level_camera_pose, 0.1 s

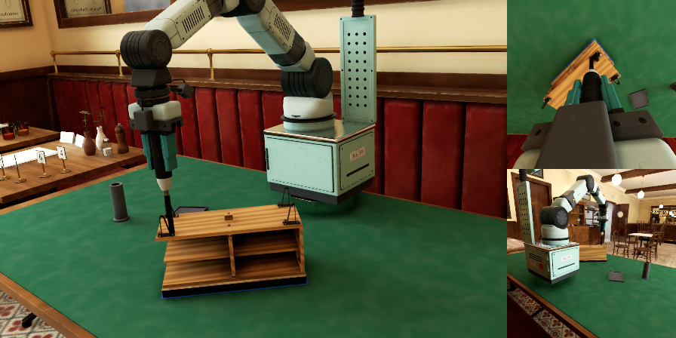R -205 276 976, 0 100 0, -88 0 47, 33. Camera 573, -2 30 95, 100 8 0
R449569494500600500412500547033

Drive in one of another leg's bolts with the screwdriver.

R449569493500600500412500547000
